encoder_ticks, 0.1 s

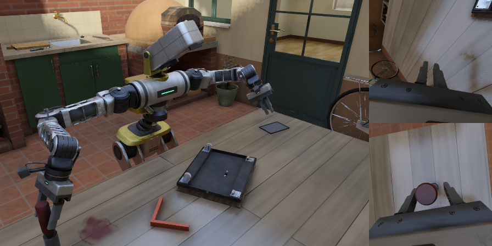R joints 73 87 -64 80 -117 92 -107, 376 -667 158, 6 -43 -90, -99 -12 -1, 64. L joints 68 79 -49 127 -114 93 -24, 429 362 205, 53 20 -82, -75 -35 -57, 15. Torso joints 309. Base. Camera 1088 -810 748, -66 62 -43, 68 73 1
2884,3039,1321,2954,713,3092,833,64,2822,2950,1486,3498,756,3101,1779,15,309,0,0,2048

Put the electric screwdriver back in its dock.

2924,3028,1361,2966,695,3172,817,64,2822,2950,1486,3498,756,3101,1779,15,309,0,0,2048
